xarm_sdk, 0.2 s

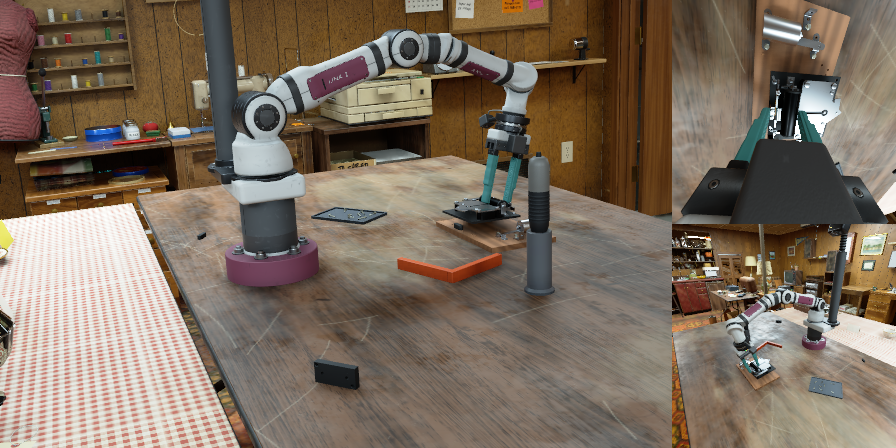R 493 47 64, -25 -2 -97, -97 -7 25, 41. Camera -315 -1402 450, 29 92 -25, 95 -32 -7
arm.set_servo_cartesian([492.5, 46.8, 64.2, 165.5, 0.0, -85.7])
arm.set_gripper_position(432)

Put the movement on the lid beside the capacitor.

arm.set_servo_cartesian([504.9, 30.9, 59.2, 165.5, 0.0, -88.2])
arm.set_gripper_position(331)
